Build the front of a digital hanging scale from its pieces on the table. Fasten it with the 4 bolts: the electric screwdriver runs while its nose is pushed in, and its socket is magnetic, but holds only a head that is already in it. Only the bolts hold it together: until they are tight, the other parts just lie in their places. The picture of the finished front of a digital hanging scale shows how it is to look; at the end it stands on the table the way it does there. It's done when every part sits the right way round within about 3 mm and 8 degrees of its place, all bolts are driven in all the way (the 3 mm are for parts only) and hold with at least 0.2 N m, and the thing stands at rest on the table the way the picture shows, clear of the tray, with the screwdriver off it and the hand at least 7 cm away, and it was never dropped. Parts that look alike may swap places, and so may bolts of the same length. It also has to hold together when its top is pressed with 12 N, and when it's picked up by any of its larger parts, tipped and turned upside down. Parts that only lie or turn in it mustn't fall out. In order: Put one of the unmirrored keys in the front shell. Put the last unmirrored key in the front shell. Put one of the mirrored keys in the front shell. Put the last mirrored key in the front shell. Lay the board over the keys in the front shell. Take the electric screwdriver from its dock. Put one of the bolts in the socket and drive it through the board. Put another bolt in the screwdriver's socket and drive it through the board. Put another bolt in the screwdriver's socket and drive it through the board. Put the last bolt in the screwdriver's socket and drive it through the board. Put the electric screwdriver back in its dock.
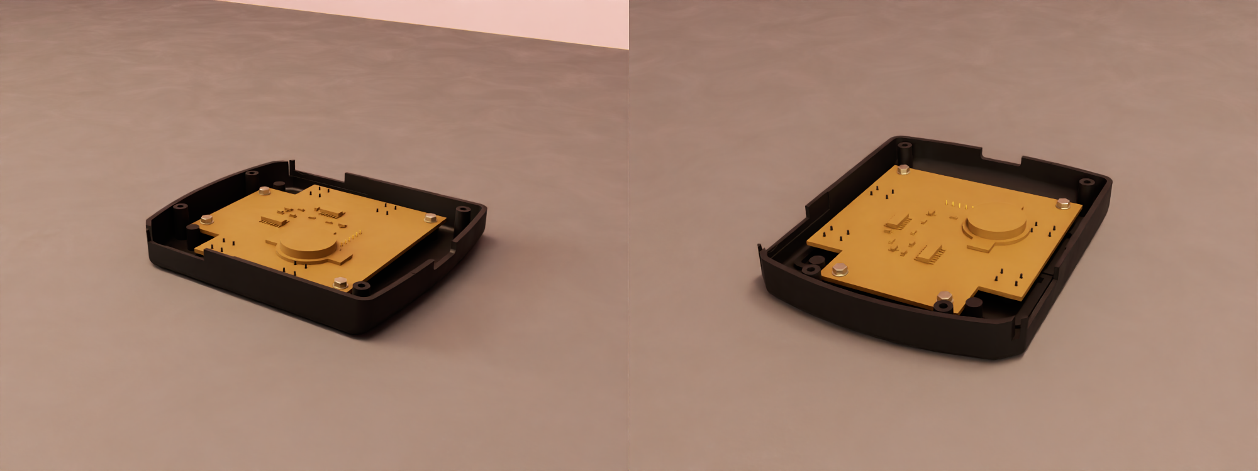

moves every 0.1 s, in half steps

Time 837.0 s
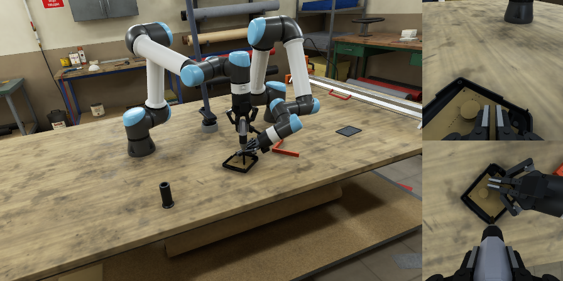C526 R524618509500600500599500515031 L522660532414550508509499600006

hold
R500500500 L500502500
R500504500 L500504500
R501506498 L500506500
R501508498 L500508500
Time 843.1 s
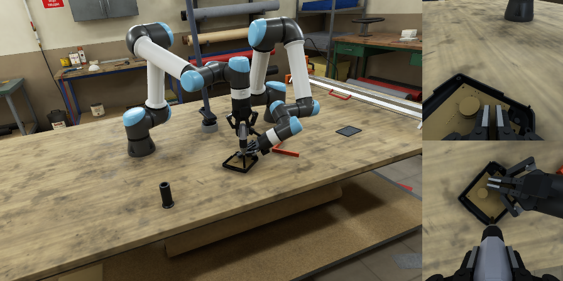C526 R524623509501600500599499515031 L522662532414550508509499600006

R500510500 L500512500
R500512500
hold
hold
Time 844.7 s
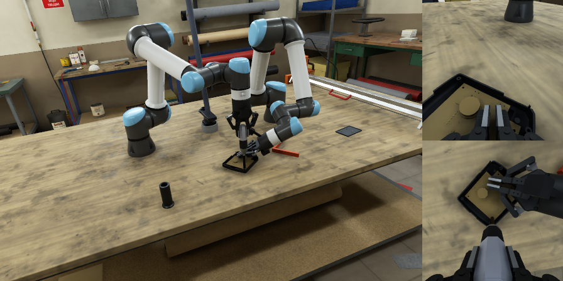C526 R524624509501600500599499515031 L522663532413549508509499600006

hold
hold
R499512502
L500512500
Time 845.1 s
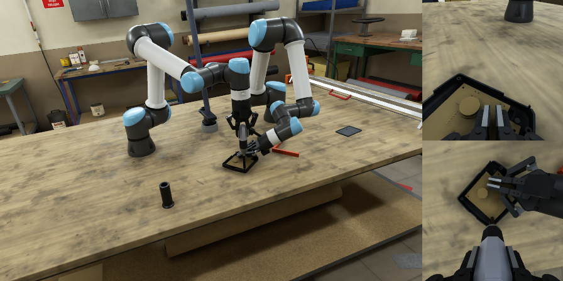C526 R524624509501600500599499515031 L522663532413549508509499600006

hold
R500512500
R500514500 L500510500
hold
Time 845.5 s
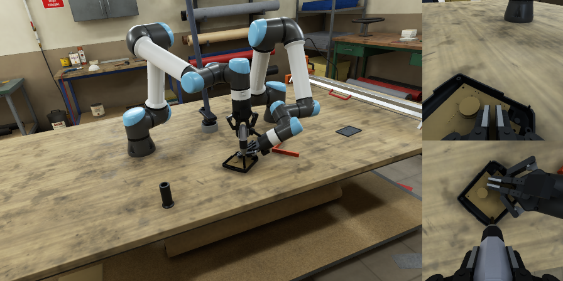C526 R524624509501600500599499516031 L522663532413549508509499600006

hold
L500512500
hold
R497512501
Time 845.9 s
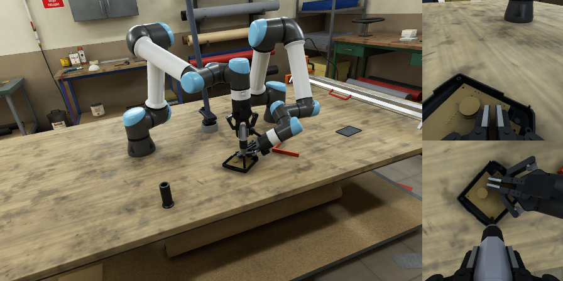C526 R524624509501600500599499515031 L522663532413549508509499600006

L500510500
hold
R500512500
hold
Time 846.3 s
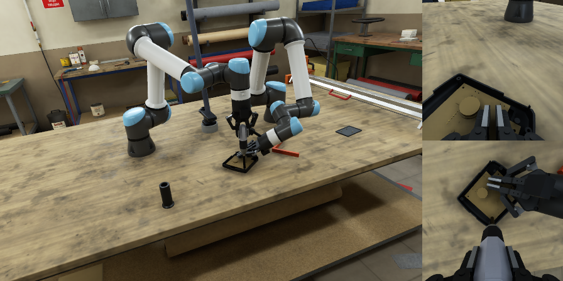C526 R524624509501600500599499515031 L522663532413549508509499600006

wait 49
R499510502
R499502502
R499492502
R500480500
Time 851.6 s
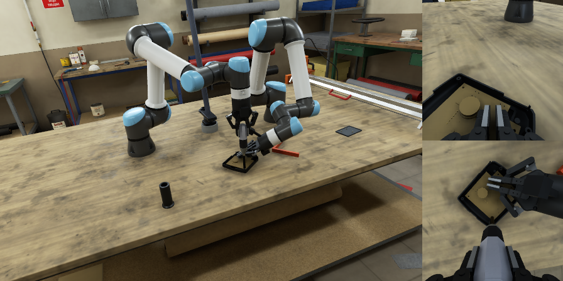C526 R524623509501600500599499515031 L522663532413549508509499600007

R500468500 L500508500
R500450500 L500498500
R500450500 L504488499
R501462498 L515474498
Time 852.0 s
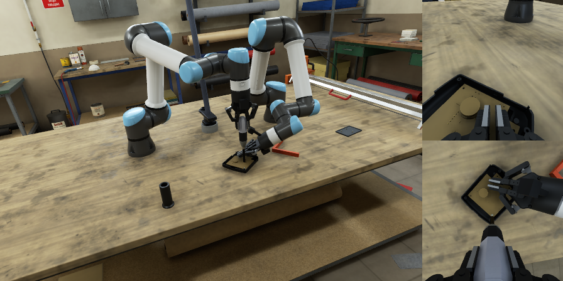C526 R524614509501600500599499515031 L522661532414550508509499600006

R501478498 L528466496
R500490500 L541468496
L551472497
R500498500 L558478501503500497500
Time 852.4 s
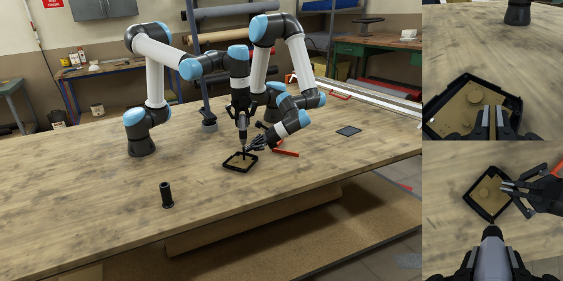C526 R524612509501600500599499515031 L530655532414550507508500600006

L564486509509500492500
L569492519517498486500
L575496527523494480505
L582498534527492475500
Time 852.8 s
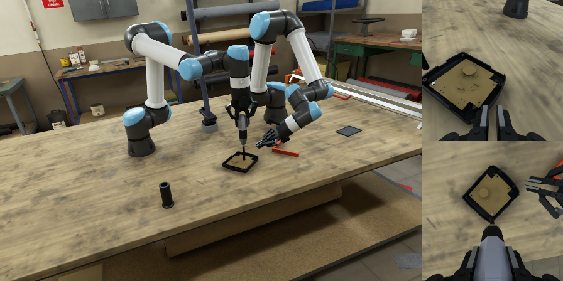C526 R524612509501600500599499515031 L545652535418557510505488599009

L582498538527492475500
L584498539527490473500
L584498539525490472500
L584500539523490472500
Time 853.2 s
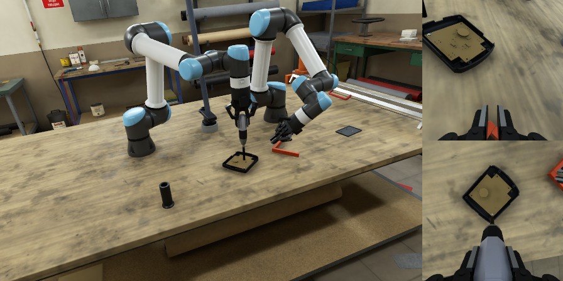C526 R524612509501600500599499515031 L566652544431570517491469595011

L585502537523488472500
L586502533523488472500
L586500533521488471500
L588498533521486471500
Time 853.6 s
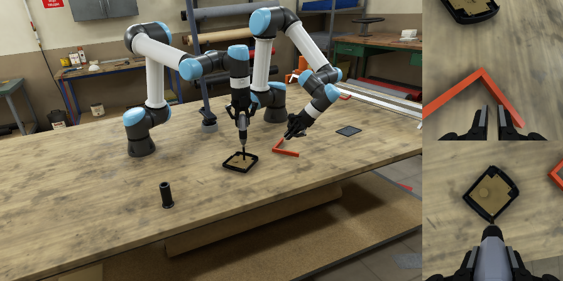C526 R524612509501600500599499515031 L584652552444580522474458587011

L591496537520484469500
L587496537518484468500
L584498539518484470500
L587498537516484469500
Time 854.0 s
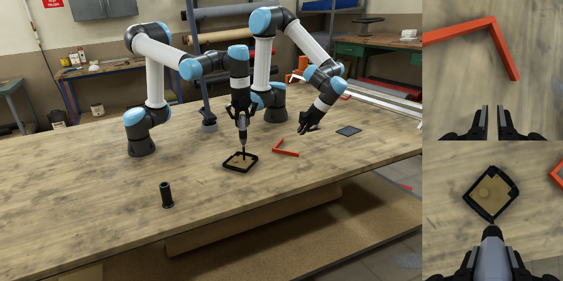C526 R524612509501600500599499515031 L601651559457586526457455578011

L587498535516484467500
L589498538514482467500
L587500537512482468500
L587500535512482468500
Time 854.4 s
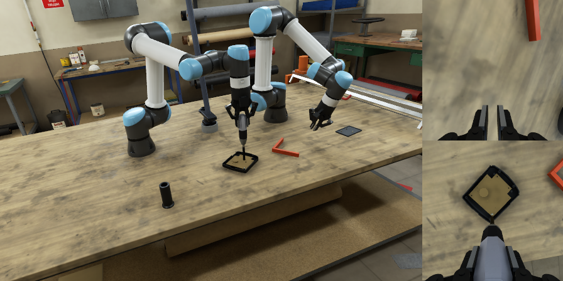C526 R524612509501600500599499515031 L622651568475592530435461565011

L590498534511482466500
L587500535508482467500
L585500537508482467500
L587500537506480466500
